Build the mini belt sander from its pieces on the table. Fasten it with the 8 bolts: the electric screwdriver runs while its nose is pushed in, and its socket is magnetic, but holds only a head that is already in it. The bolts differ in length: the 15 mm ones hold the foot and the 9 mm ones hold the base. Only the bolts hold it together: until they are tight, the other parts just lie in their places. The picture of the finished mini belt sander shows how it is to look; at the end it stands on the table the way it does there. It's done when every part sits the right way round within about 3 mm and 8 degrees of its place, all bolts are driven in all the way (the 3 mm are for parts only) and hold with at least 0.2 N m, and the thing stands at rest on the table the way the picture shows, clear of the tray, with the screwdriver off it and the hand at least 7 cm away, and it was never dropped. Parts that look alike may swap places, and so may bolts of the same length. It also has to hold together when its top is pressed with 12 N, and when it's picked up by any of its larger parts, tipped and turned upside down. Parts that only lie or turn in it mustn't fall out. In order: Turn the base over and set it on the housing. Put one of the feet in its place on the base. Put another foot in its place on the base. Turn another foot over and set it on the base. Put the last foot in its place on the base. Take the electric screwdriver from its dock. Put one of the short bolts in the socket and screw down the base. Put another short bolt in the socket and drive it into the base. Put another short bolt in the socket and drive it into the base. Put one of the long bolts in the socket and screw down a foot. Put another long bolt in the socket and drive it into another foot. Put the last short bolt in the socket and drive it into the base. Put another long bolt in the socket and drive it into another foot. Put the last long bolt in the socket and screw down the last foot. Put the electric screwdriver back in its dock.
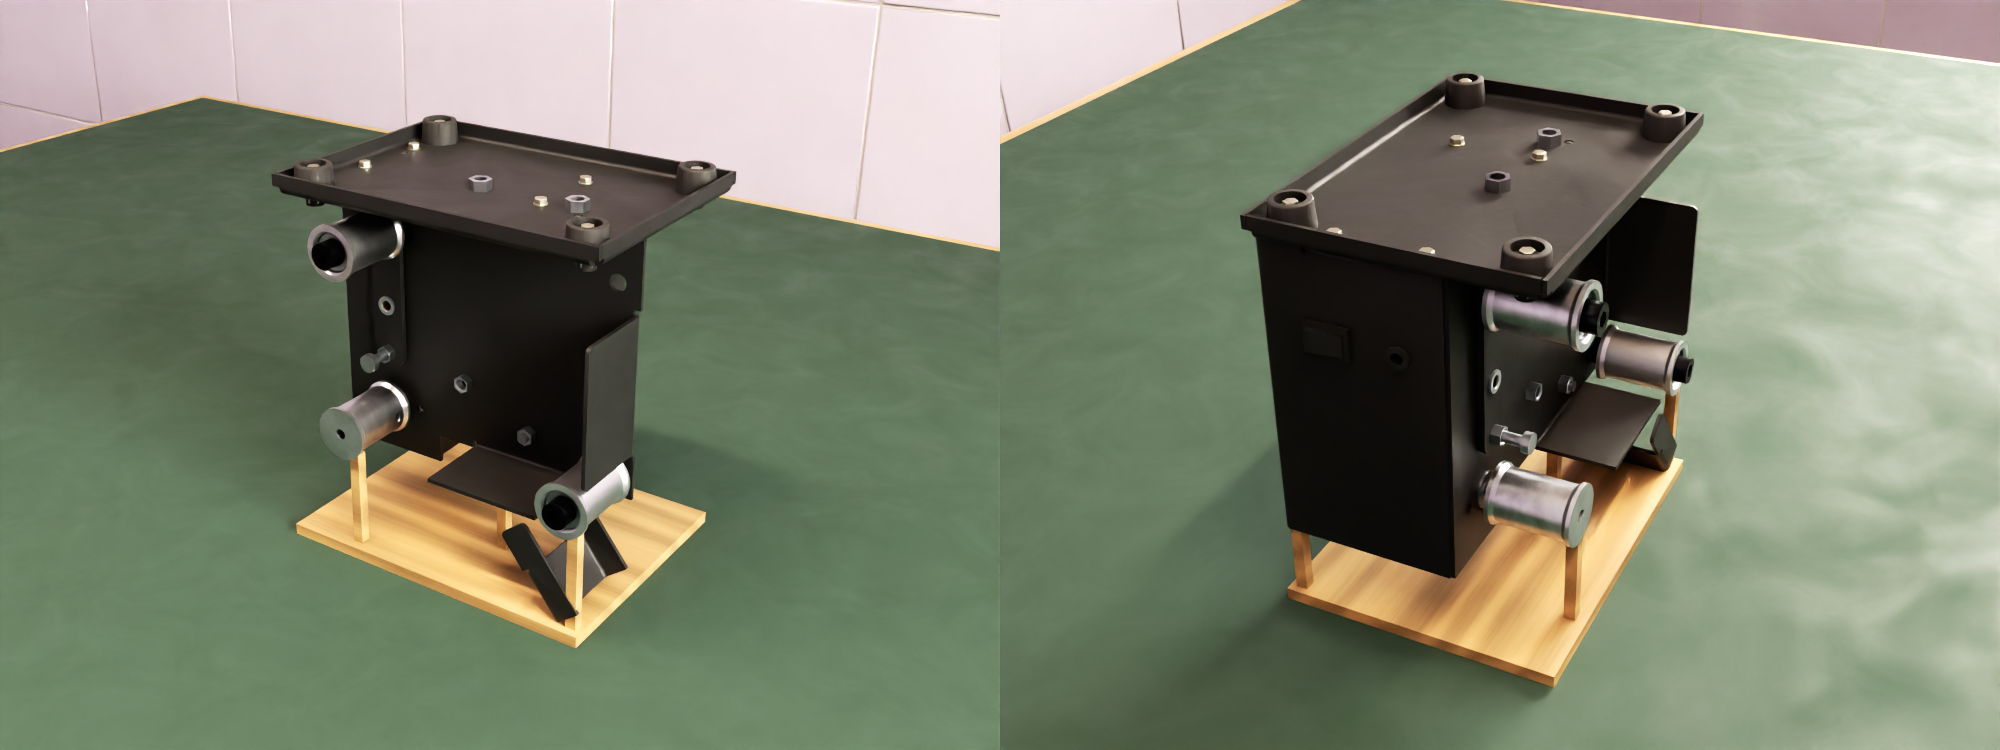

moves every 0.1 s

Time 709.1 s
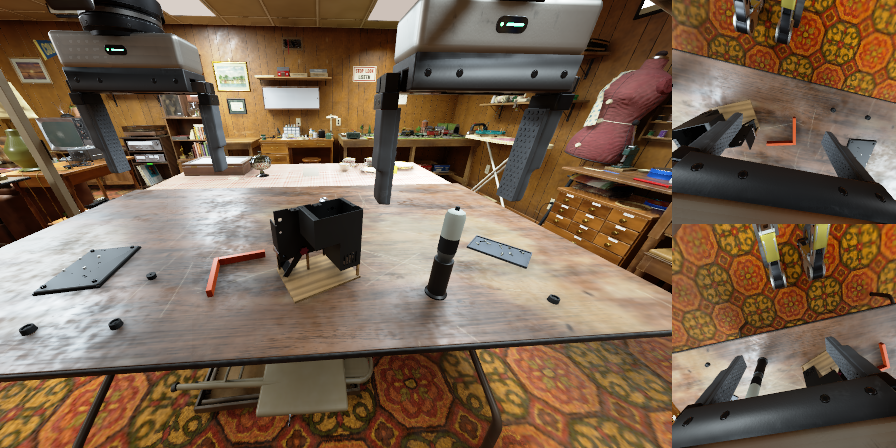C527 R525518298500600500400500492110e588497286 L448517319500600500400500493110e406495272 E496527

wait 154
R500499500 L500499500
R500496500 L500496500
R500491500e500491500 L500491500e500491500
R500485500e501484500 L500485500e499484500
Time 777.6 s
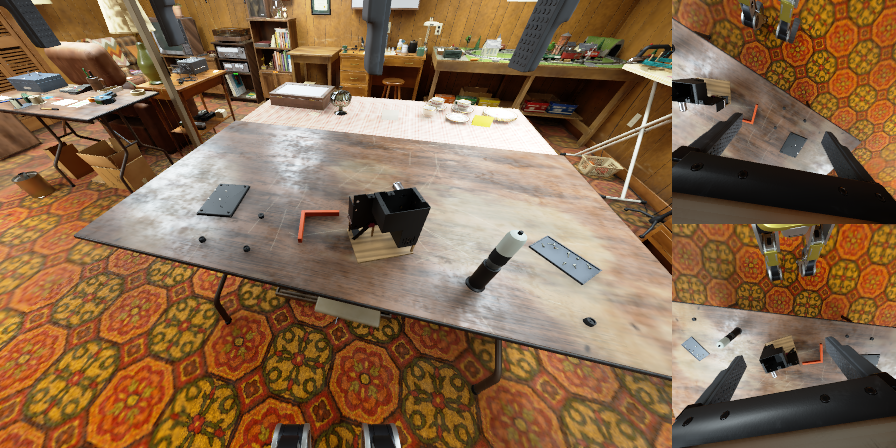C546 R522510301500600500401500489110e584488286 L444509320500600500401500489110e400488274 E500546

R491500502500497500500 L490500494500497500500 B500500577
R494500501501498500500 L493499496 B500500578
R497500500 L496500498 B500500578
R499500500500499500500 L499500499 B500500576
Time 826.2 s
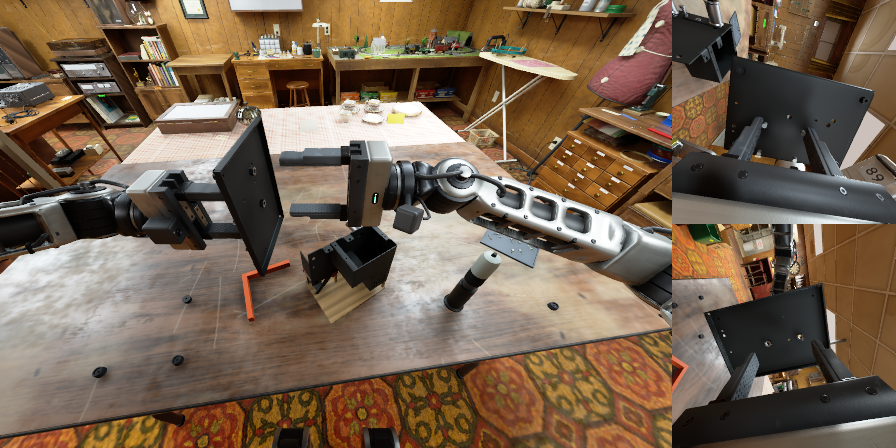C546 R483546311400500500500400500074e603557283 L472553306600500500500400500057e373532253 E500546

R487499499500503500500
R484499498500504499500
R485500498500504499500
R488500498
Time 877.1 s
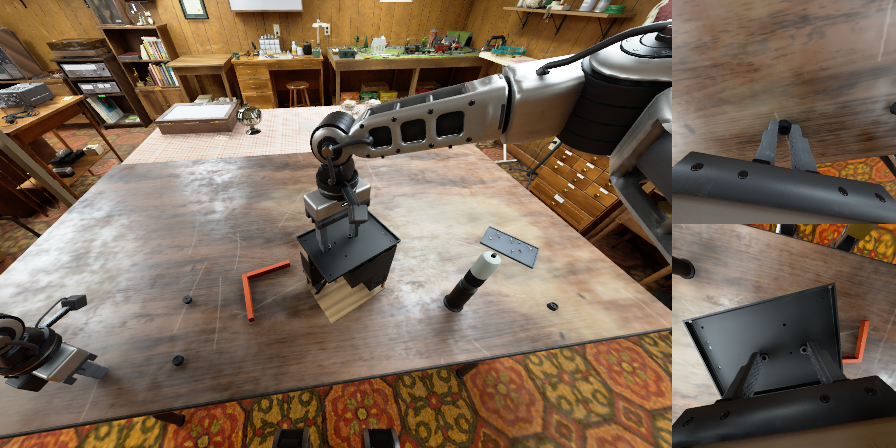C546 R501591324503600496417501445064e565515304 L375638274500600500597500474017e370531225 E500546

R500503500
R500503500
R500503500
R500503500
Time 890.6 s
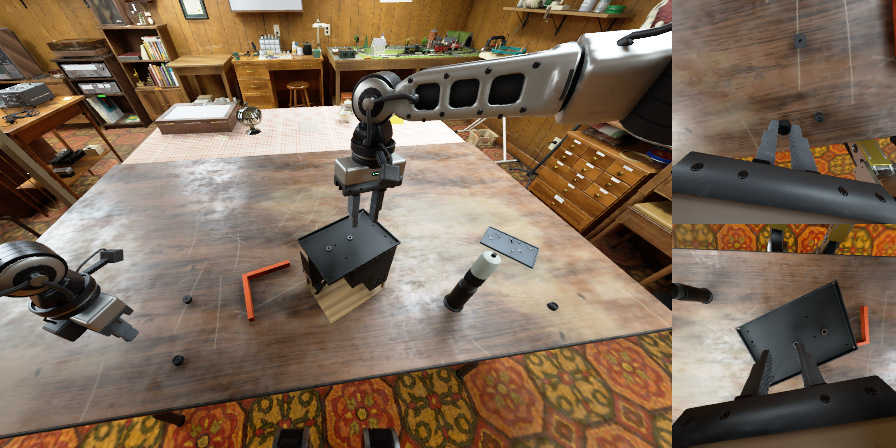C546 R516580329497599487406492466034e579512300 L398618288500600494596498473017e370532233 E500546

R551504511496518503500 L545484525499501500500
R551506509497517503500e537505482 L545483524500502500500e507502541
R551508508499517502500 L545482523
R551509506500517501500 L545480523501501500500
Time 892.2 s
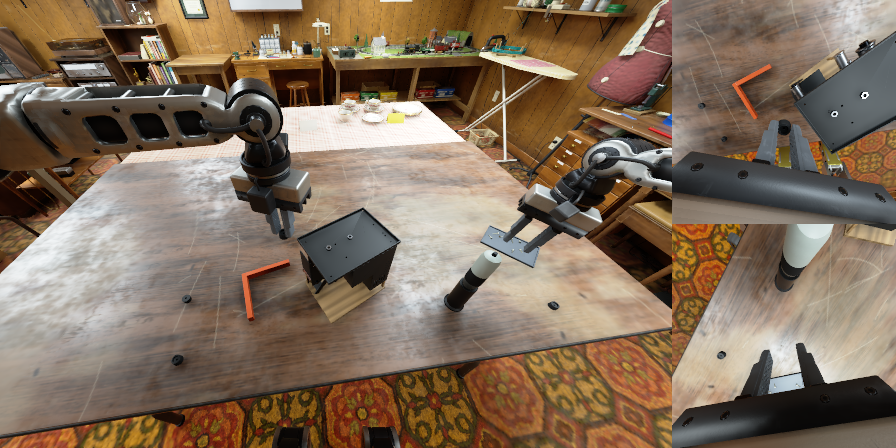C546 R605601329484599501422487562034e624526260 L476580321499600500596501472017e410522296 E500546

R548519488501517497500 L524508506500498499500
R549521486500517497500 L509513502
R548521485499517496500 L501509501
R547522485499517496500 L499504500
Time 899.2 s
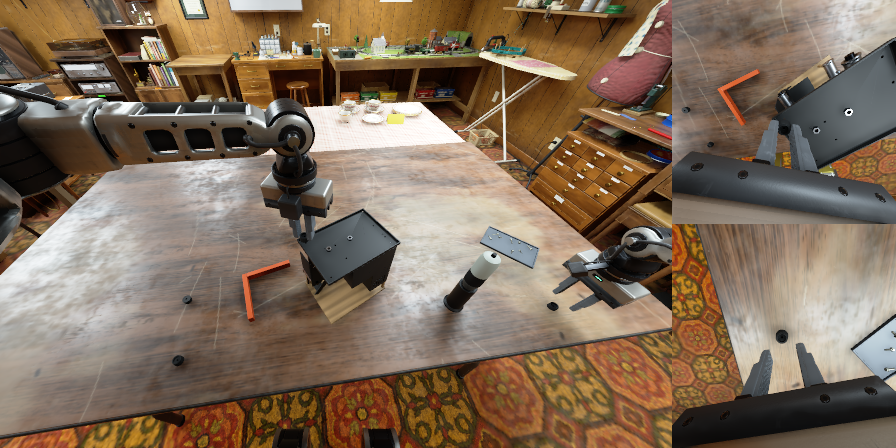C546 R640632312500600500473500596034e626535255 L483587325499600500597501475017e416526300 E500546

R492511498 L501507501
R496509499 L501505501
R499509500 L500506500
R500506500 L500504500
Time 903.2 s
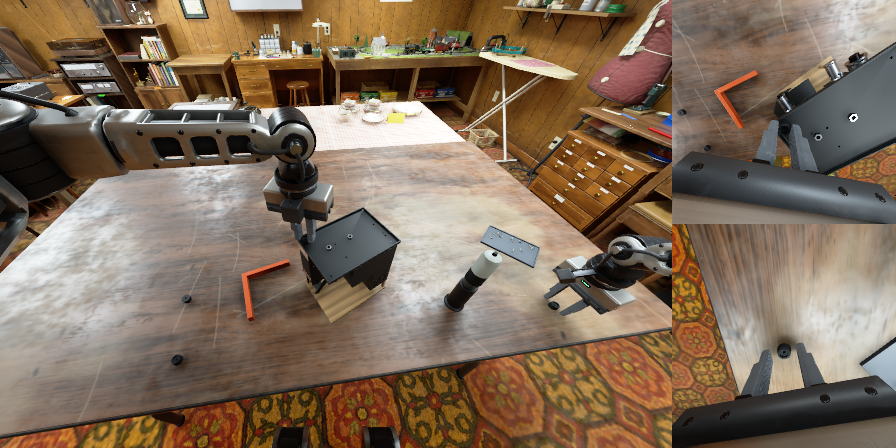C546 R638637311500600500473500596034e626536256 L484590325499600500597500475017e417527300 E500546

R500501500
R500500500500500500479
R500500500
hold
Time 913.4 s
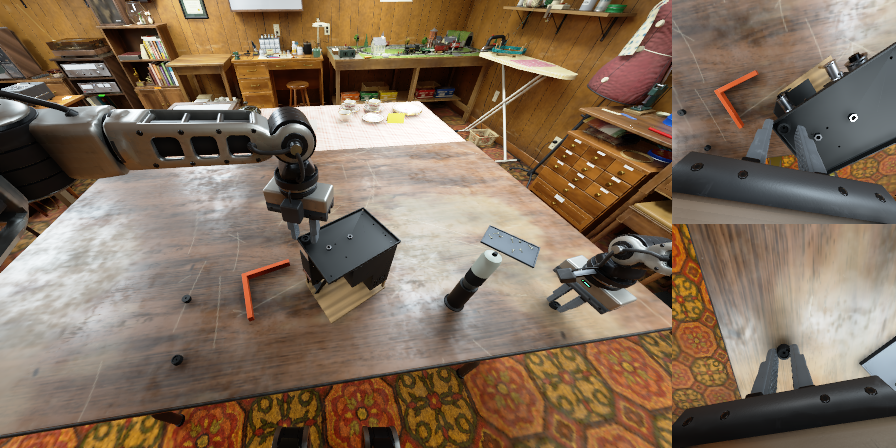C546 R638637311500600500473500596018e626536255 L484590325499600500597500475031e417527300 E500546

R498475503499503500500 L500493500
R493468507498506500500 L498485500
R481468516498510500500 L492477498500497499500
R470471523498513500500 L482478496500494498507
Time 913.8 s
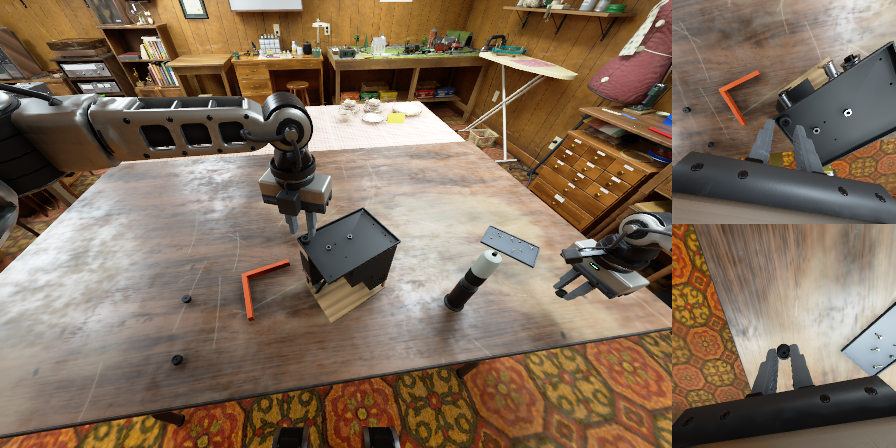C546 R636625314500600499480501598018e627533253 L483585325500600500597500475027e415525299 E500546

R462474526498513501500 L466492492499492498500
R459476524498513501500 L454508490499492498500
R456478522499512501500 L450518489499492498500
R455478520500512501500 L451522489500492499500
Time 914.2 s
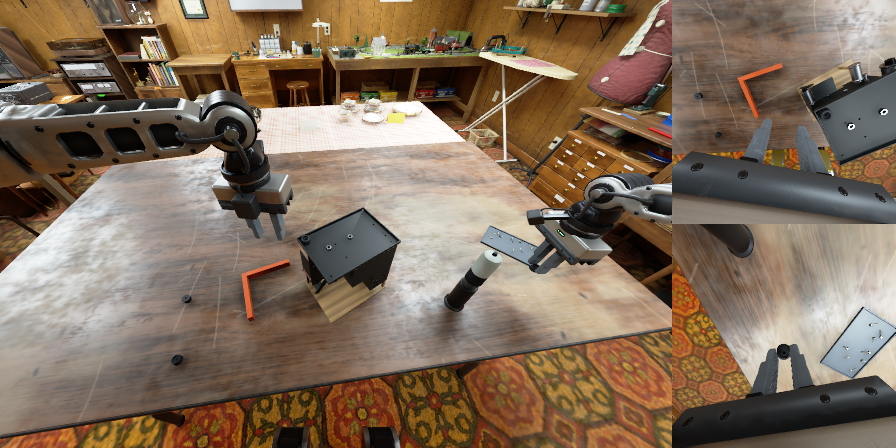C546 R617613325498600496502504600018e624530260 L465585321503600499599497488034e398526289 E500546

R454479516500511501500 L453524489500491500500e465508469
R453479512500511501500 L454526488500492501500
R452478510501511501500 L455526488500492501500
R453478508501511501500 L455527488499492501500
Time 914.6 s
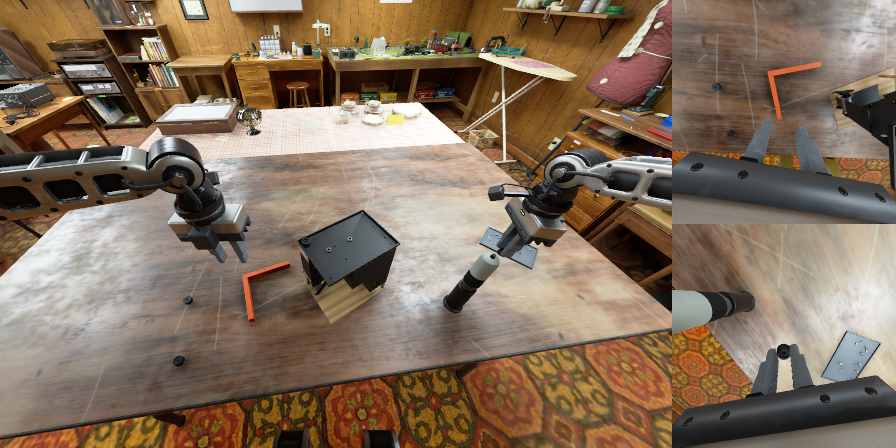C546 R596605331497600498518503598018e621528267 L444597316503600500600497501034e384532275 E500546

R453477506500511501500 L455526487499492501500
R452477503500510500500 L455527486500492501500
R452477501501510500500 L456528485500492501500
R453478500501511500500e486487517 L457529485500492502500
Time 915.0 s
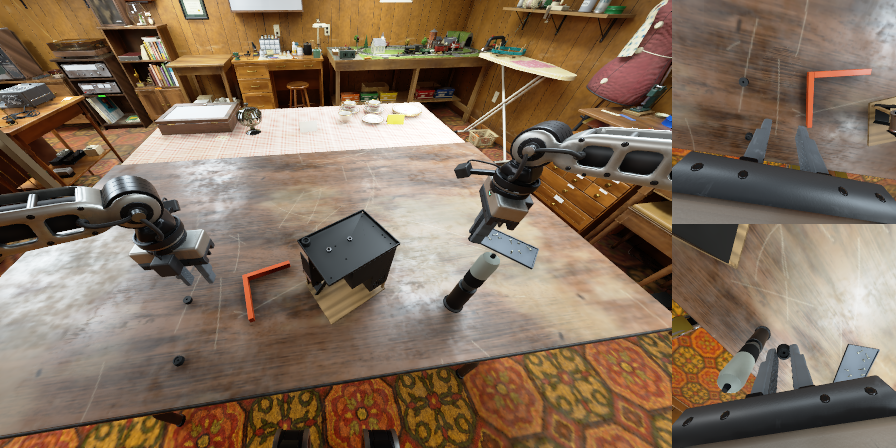C546 R575595332496600499533502594018e617524274 L425609310502600499599498513034e376535260 E500546

R453478498500511500500 L459532486500492502500
R452478496500511500500 L462534489500493501500
R452479494501511500500 L469533496500494501500e498501493
R453481492500512499500 L477530503500495501500
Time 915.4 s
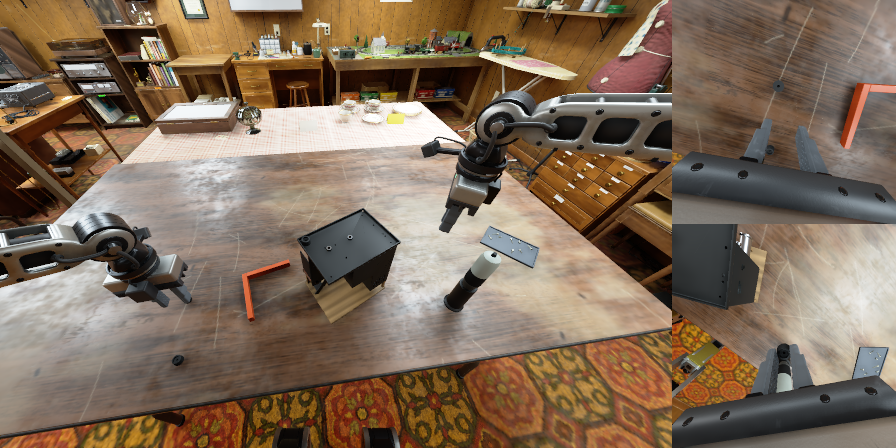C546 R555585330497600501548501587018e609517282 L409623305500600499597500523034e373536252 E500546

R452483491500513499500 L488522508500497501500
R453489490500513499500 L495514507
R459498489499514499500e472490518 L499505504
R469507491499513499500
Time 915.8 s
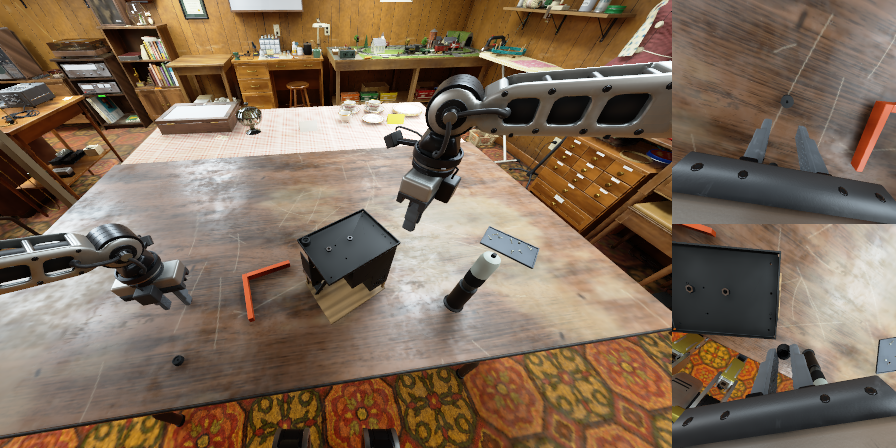C546 R537580326499600501562500578018e597512291 L405630308500600499597501526034e374538255 E500546

R484512495499508499500
R496512498
R501507500500501500500
hold
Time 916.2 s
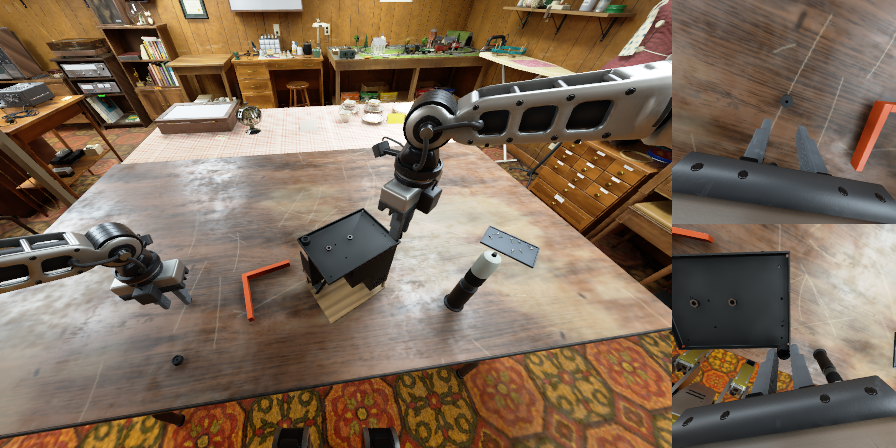C546 R531584324500600500570500571018e593513293 L406629308499600499597501526034e374538254 E500546

hold
R500500500
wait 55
R498503501 L499503503
R496507502 L497506508
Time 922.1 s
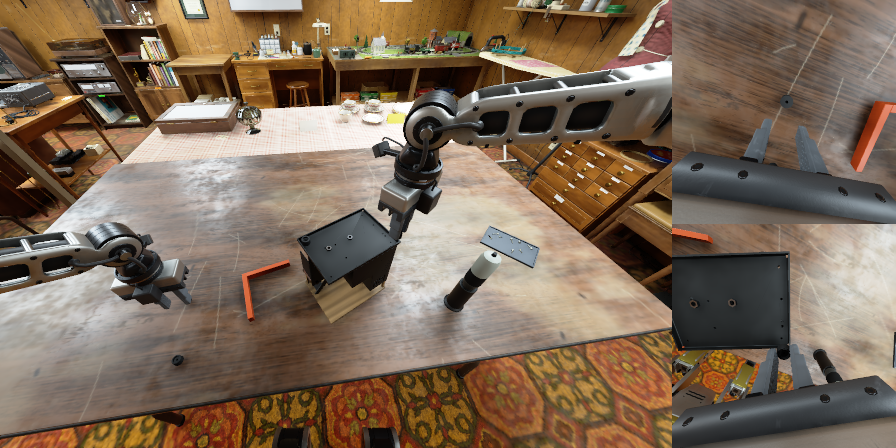C546 R530585325500600500570500571018e593513294 L405629308499600499597501526034e374538255 E500546

R496509503 L495510512
R496510503 L494512514
R498509501 L496512512
R499507500 L497510508
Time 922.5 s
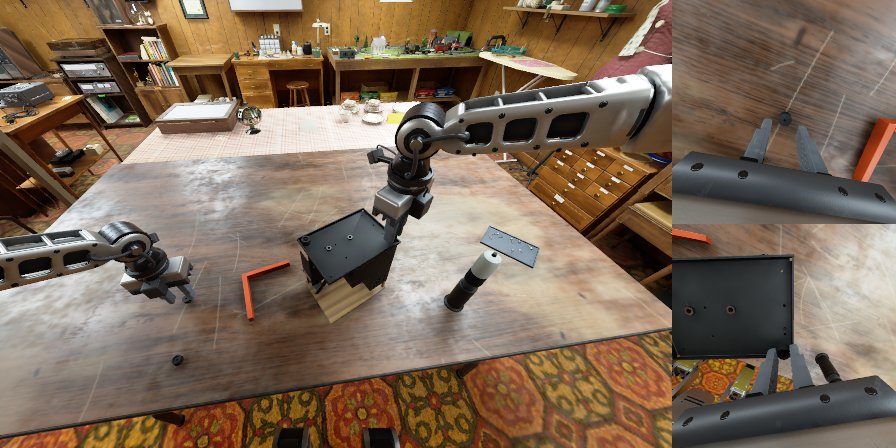C546 R529589326500600500570500571018e592515295 L403634313500600499597501526034e376540260 E500546

R500506500 L498509504
R500505500 L500508501e502500505
R500504500 L500506500
hold
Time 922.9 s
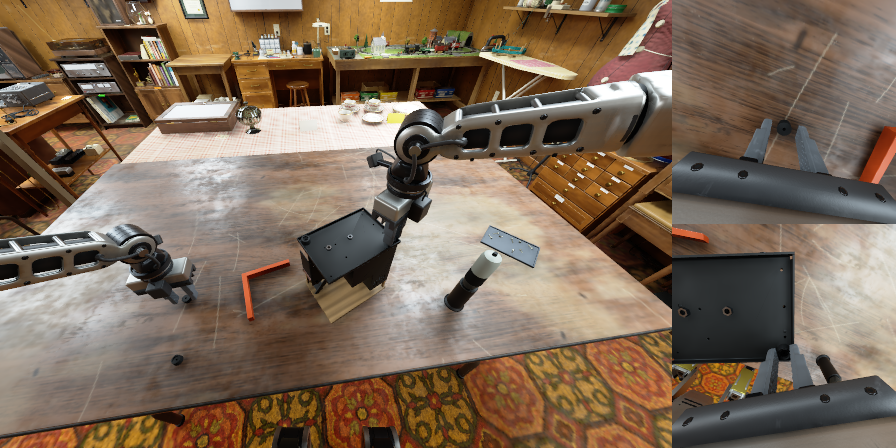C546 R529590326500600500570500571018e591516295 L403637315500600499597501526034e377541262 E500546

hold
hold
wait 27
L500500500500500500481
hold
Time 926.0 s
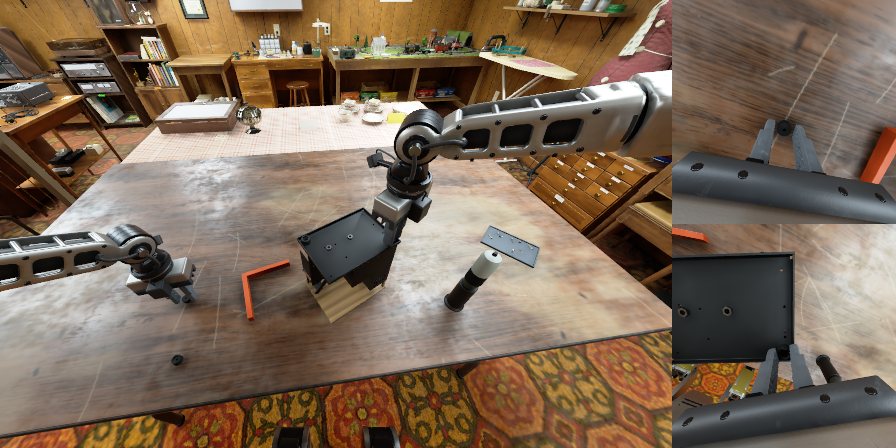C546 R529590326500600500570500571018e591516295 L403637315500600499597501526019e377541262 E500546

hold
hold
hold
L500500500500500500494
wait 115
R500500500500500500515
R500501500500500500509 L500496500
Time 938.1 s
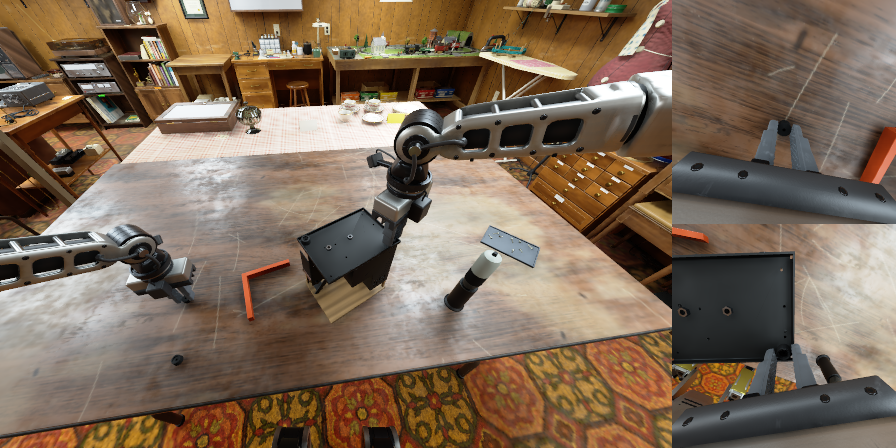C546 R529590326500600500570500571023e591516295 L403637314500600499597501526019e377541262 E500546

L500490500
R500496500 L502480500500499498500
R500490500 L505470500500498494500
R496482498500500504500 L514463500499497488500
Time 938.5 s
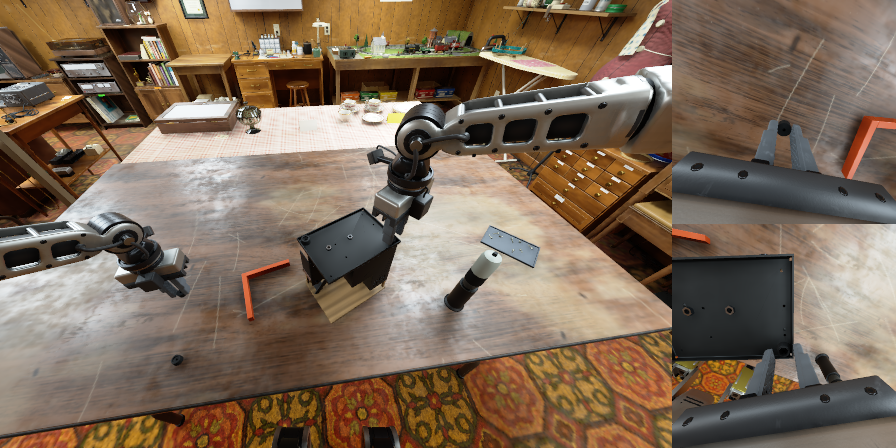C546 R529588325500600500570501571027e592515295 L405627314506600499596495528019e376538258 E500546

R491475495499501510507 L525458499497496482500
R481475489498502519500 L535456498495496479500
R468480483498502528500e524509486 L541457497494496477500
R461485479499501533500 L543458496492495475500
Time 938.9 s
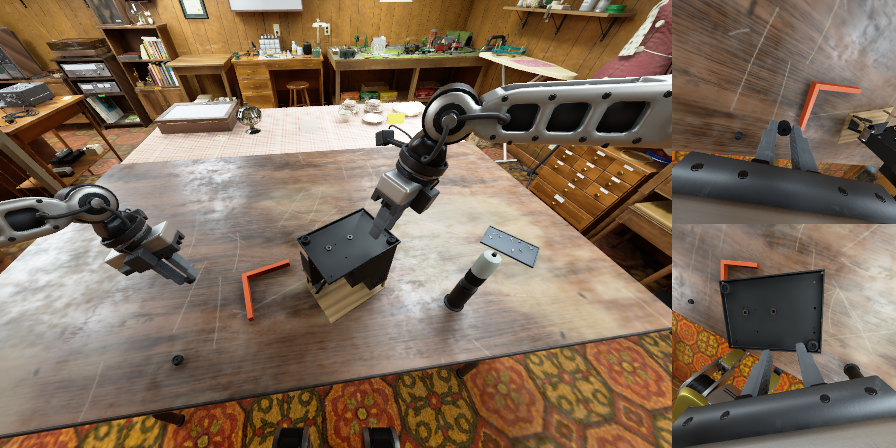C546 R518578320468595498568525569034e599516290 L420609313537593494588467535019e374535254 E500546

R461486480500501534500 L543458495491495475500
R463485481500501534500 L542457494491496475500
R466483482500501535500 L541455494490496474500
R468481483501501535500 L539453494490496474500
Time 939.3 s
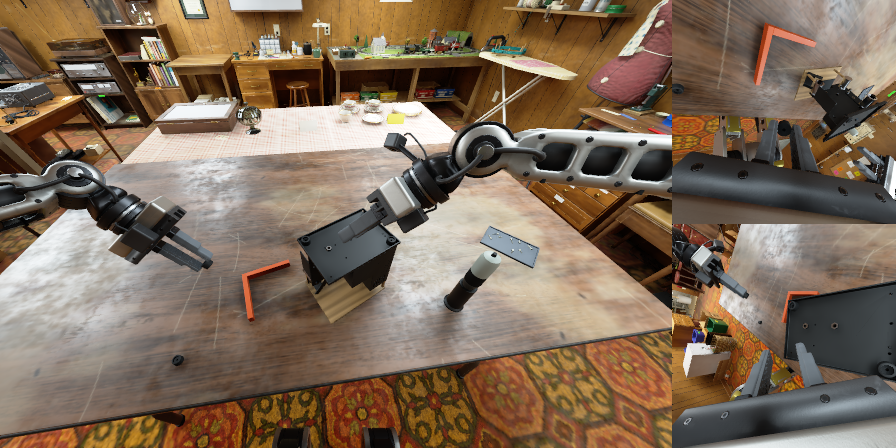C546 R503571311426567499548555568034e609527284 L438589311569571486568443547019e374534254 E500546

R470479483502500535500 L537450494490495474500
R471477483502500535500 L535449494490494473500
R471476483502500534500 L532450495490493474500
R472477487502500531500 L532451497491492474500
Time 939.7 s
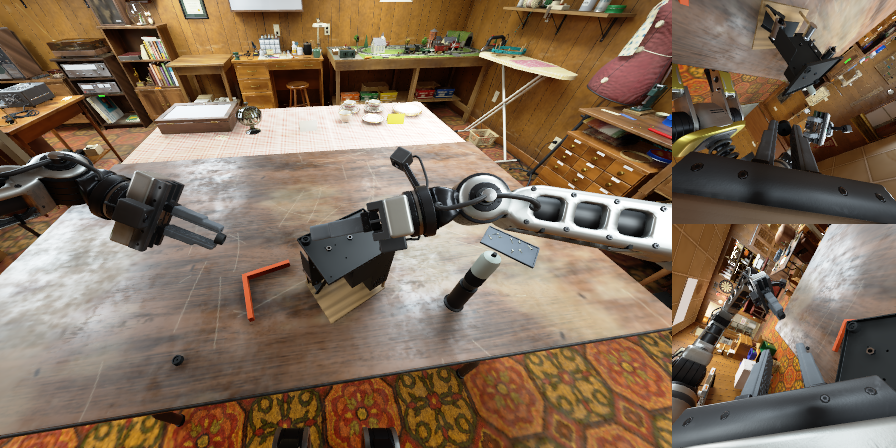C546 R491561304403523500516569570034e612545278 L453567309592537485538430561019e373535252 E500546

R472478492501499527500 L532451498492490473500
R476482498501499519500 L532457499493490475500e498499495
R483488503500500510500 L532467500495490480500
R490494504 L528480501497492486500
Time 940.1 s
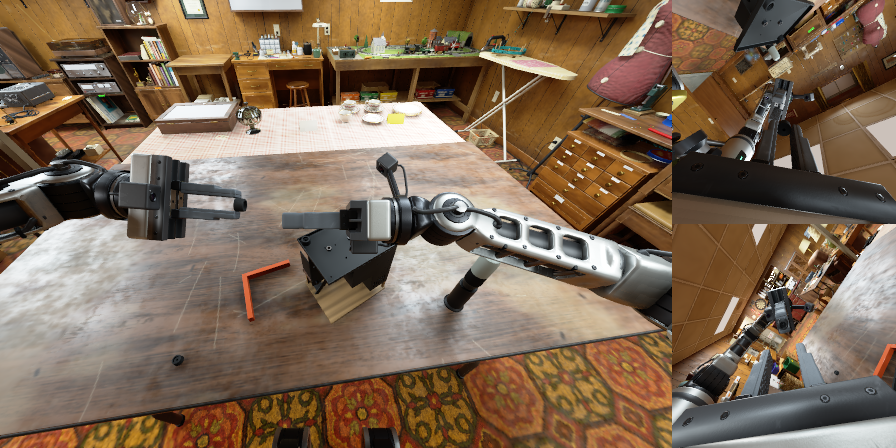C546 R482555304400500499499571571034e604561278 L467550308600504497505429570019e373535251 E500546

L520492500498496492500
R499499500 L512498500
L505500500
R500500500
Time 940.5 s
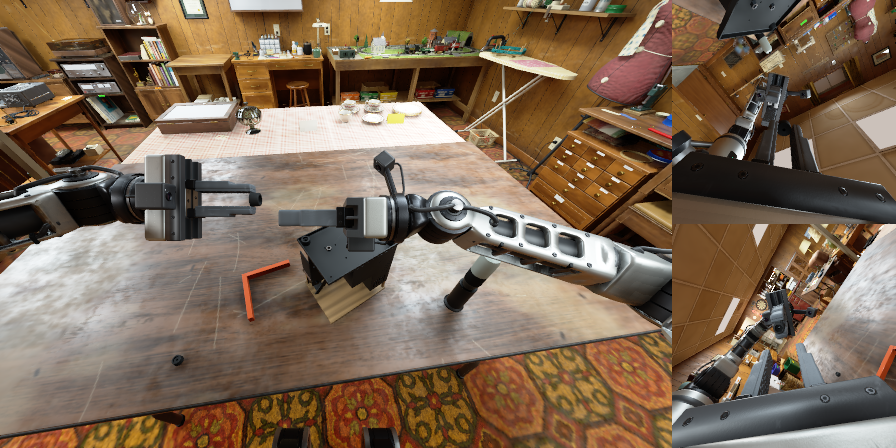C546 R481554304400500499499571571034e603561279 L471549308600500499500429571019e373536253 E500546

hold
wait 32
R497497502
R494494505
R490491508
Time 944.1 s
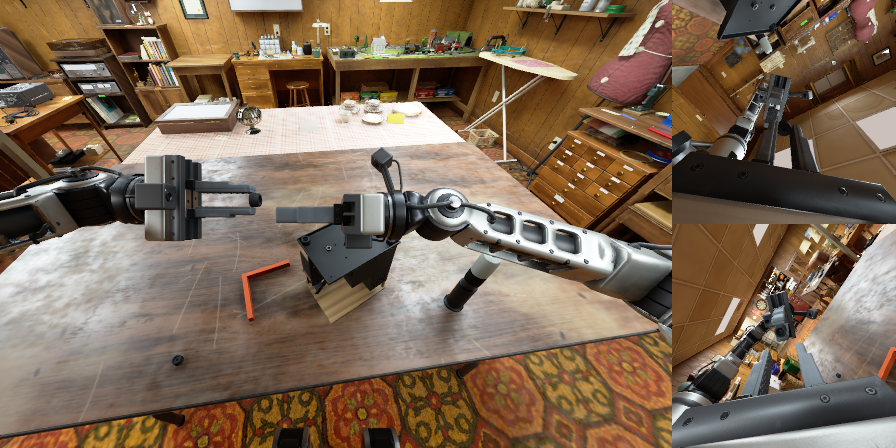C546 R480553305400500499499571571034e602560281 L471549308600500499500429571019e373536253 E500546

R488489510
R488492507
R490496504
R491498502
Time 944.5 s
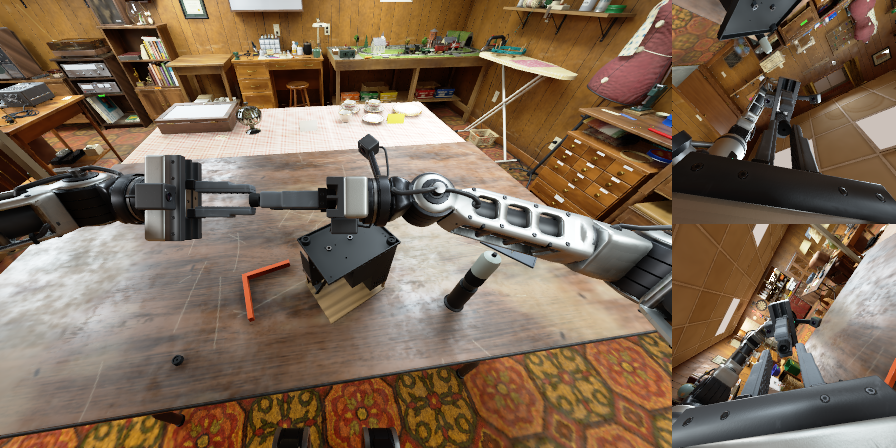C546 R476550308400500499499571571034e598558286 L471549308600500499500429571019e373536252 E500546

R492500501
R495500500
hold
hold
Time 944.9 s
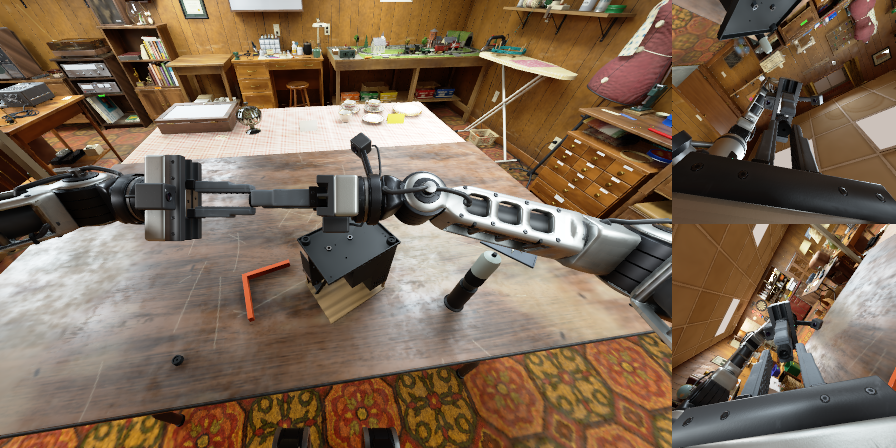C546 R473549308400500499499571571034e596557288 L471549308600500499500429571019e373536252 E500546

hold
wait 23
R499500500
hold
R500500500500500500479
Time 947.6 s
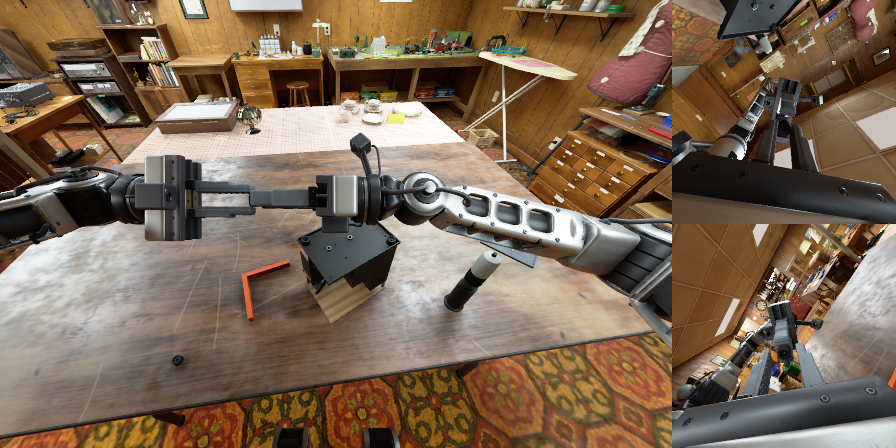C546 R473549308400500499499571571033e596557288 L471549308600500499500429571019e373536252 E500546

hold
R500500500
hold
hold
R500500500500500500493
R500500500500500500504
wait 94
L500500500500499500514
L500500500500499500511
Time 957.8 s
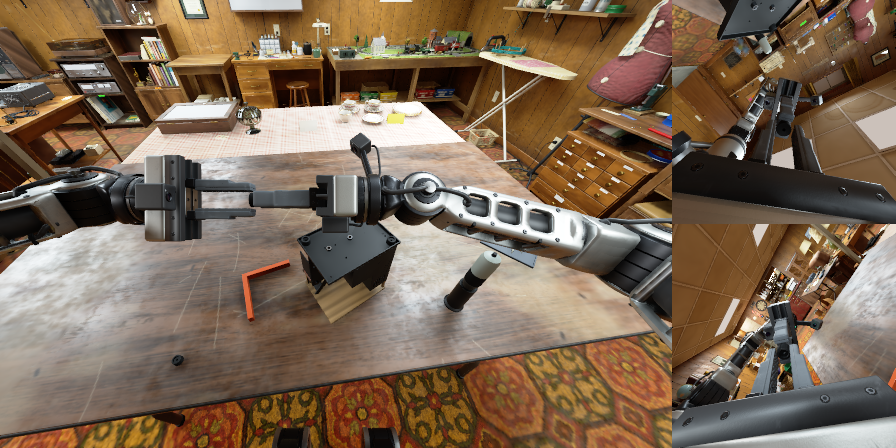C546 R473549308400500499499571571018e596557288 L471549308600500500500429571031e373536252 E500546

hold
hold
R502500500 L498500500
R507500500 L492500500
R515501501500500497500 L484502499502502501500
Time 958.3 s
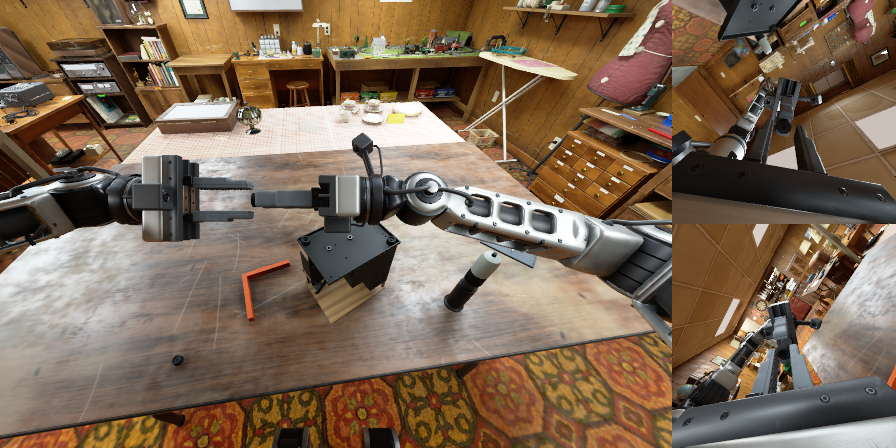C546 R473549308400500499499571571018e597557287 L471549308600500500500429571030e373536251 E500546

R524504505501500491500 L475507495505506503500
R529510512501499483500 L471518490509511506504
R530518520501498474500 L474534483514517510500
R529523527501499468500 L478547477516522514500
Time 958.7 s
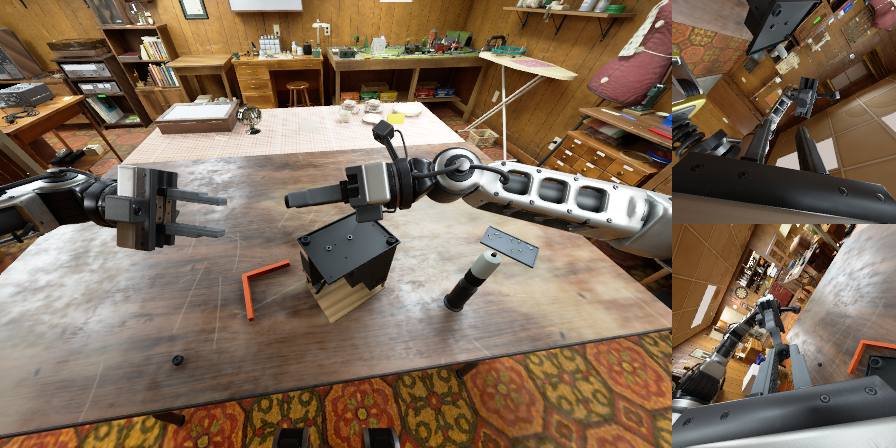C546 R484553312402518498511569571018e605543286 L460555305599507489512423563034e372536250 E500546

R529524530501500466500 L481552475516524517500
R528524530501500466500e488455512 L480554475515525519500
R528524529502501466500 L476553475515525521500
R528523529502501466500 L472551475515524522500e502498506
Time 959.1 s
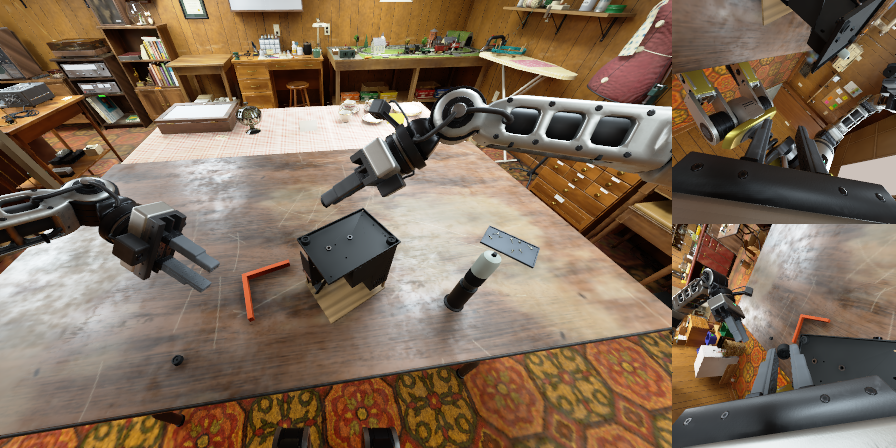C546 R498564326426568499546551573018e601524291 L449580293581541458555421528034e374537254 E500546

R528521528501501466500 L467549476516523522500
R529521528501501466500 L463546477517523522500
R529522528500501466500 L460543478518522522500
R526522525499501468500 L458540479520521521500
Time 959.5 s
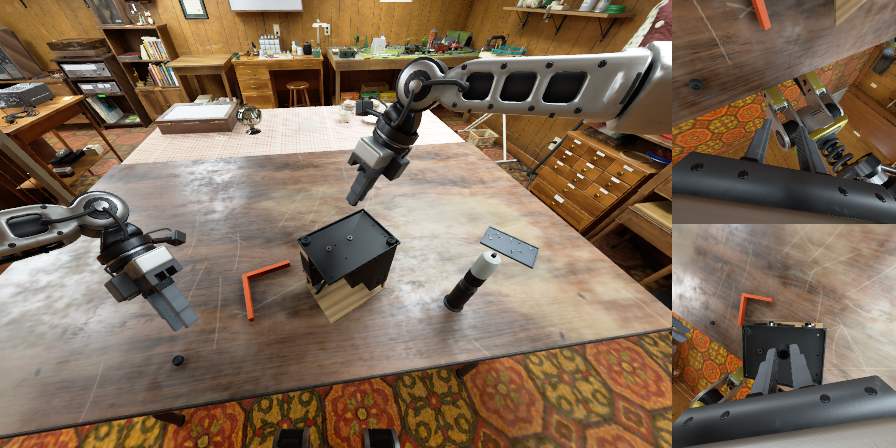C546 R509573337463593501564525572018e587514297 L436599284550571450578438492034e373537252 E500546

R519523519499501473500 L456538479521520520500
R512522513500501479500 L455536480523519518500
R505519506500500488500 L457535483526519515500
R501513501 L464533488526519512500
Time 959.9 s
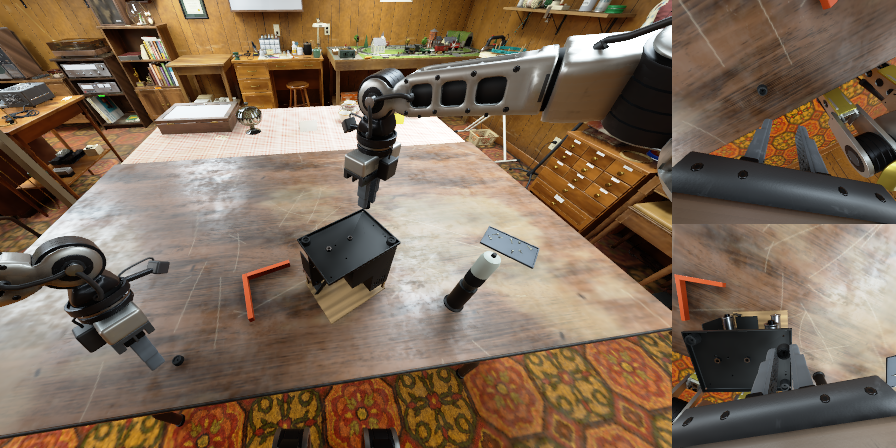C546 R517583345499600500570500571018e573513302 L415617274511596473582476448034e370533237 E500546

R500507499 L477530496524517509500
L490526503519513505500
R499501500499500500500 L500519506511507502500
L504511506
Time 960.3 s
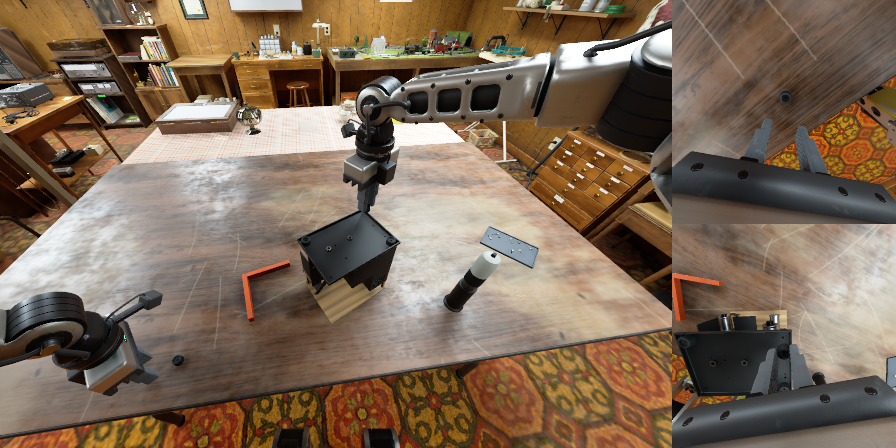C546 R517585345500600500570500571018e573514302 L409628274500600499571499430034e370532231 E500546

L503505503501500501500
hold
hold
hold
hold
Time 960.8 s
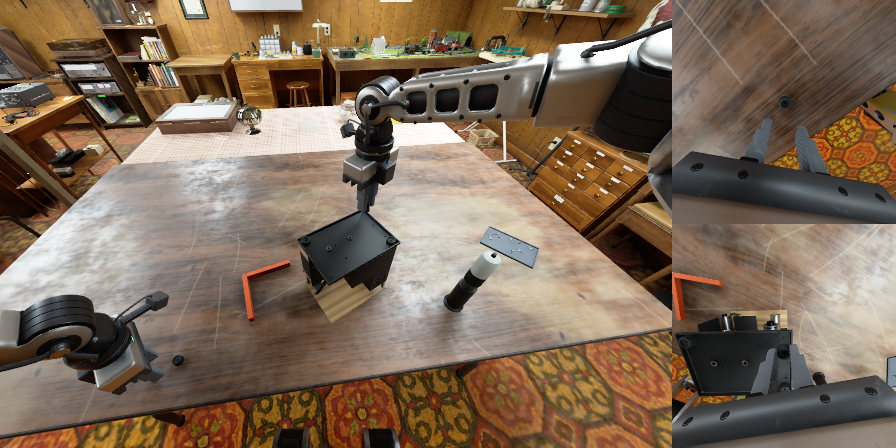C546 R516585345500600500570500571018e573514302 L410629275499600499571500430034e370533233 E500546

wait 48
L500500501
R499503502 L502503503
R497507503 L504507507
R497509503 L506511510
